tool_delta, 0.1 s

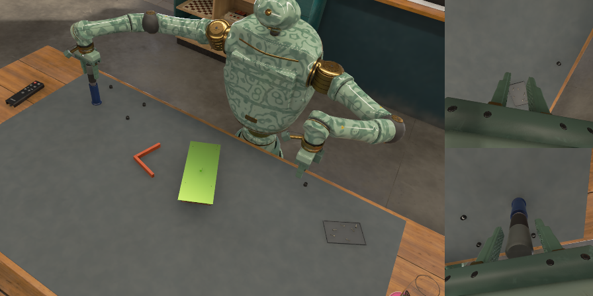R -503 1001 1392, 0 100 0, -86 0 52, 56. L 353 906 800, 0 100 0, 51 0 86, 28. Base. Camera 1930, 7 71 70, 100 -9 0

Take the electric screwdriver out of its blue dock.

R500501519500500500500 L500500500
